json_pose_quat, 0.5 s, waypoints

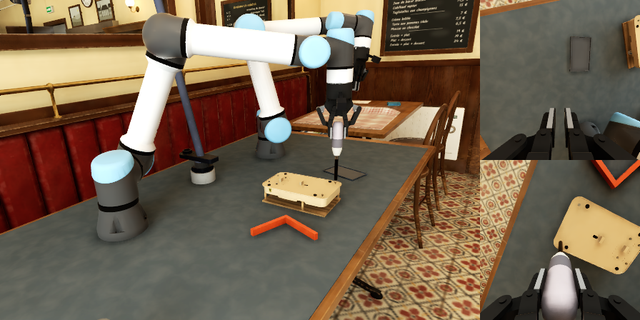R 536 80 1003, 0 1 -100, -89 -45 0, 33. L 428 538 1092, -1 -26 -97, -29 -93 25, 11. Camera 913 -887 1257, -59 74 -32, 79 61 -6
{"right": {"position": [0.536, 0.080, 1.003], "rotation": [0.003, -0.851, 0.525, 0.003], "gripper": 0.033}, "left": {"position": [0.428, 0.538, 1.092], "rotation": [0.129, 0.981, -0.143, 0.016], "gripper": 0.011}}

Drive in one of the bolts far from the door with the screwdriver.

{"right": {"position": [0.534, 0.083, 0.995], "rotation": [0.006, -0.851, 0.525, 0.005], "gripper": 0.023}}
